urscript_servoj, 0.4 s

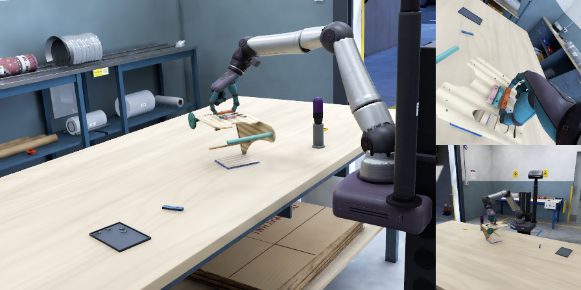R joints 28 37 26 63 20 71 -73, 634 -16 189, -1 1 -100, 49 87 0, 36, tips 15 13 119, 15 83 120, 7 45 63, -10 43 56, -22 41 51. Torso joints 497. Base. Camera -509 1482 622, 59 -75 -28, -79 -60 -6
servoj([0.4876, 0.6371, 0.4617, 1.0956, 0.3510, 1.2318, -1.2792])
rq_move(159)
set_thumb([0.015, 0.013, 0.119])
set_index([0.015, 0.083, 0.120])
set_middle([0.007, 0.045, 0.063])
set_ring([-0.010, 0.043, 0.056])
set_little([-0.022, 0.041, 0.051])
set_torso([0.497])
set_base([0.000, 0.000, 0.0000])

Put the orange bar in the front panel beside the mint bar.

servoj([0.4917, 0.6384, 0.4626, 1.1117, 0.3531, 1.2142, -1.2889])
rq_move(199)
set_thumb([0.015, 0.014, 0.119])
set_index([0.016, 0.078, 0.120])
set_little([-0.021, 0.041, 0.051])
set_base([0.000, 0.000, 0.0003])
